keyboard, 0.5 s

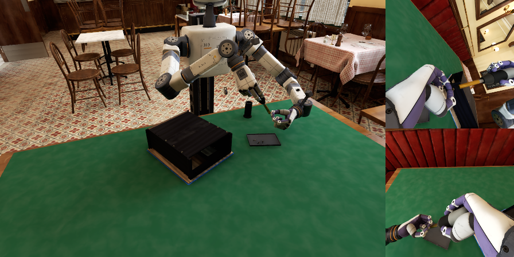R 258 408 860, 56 80 20, 4 22 -97, 26, tips 15 23 124, 24 62 125, 6 65 125, -11 43 56, -22 41 51. L 334 540 893, -99 -13 3, 6 -24 97, 0, tips 18 -38 106, 19 -51 107, 6 -45 64, -10 -42 58, -22 -41 52. Base. Camera 1441, -2 55 83, 100 4 0

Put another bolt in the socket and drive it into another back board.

R> w1 i2 e3 j1 x15 L> a3 r4 s3 k2 q1 j1
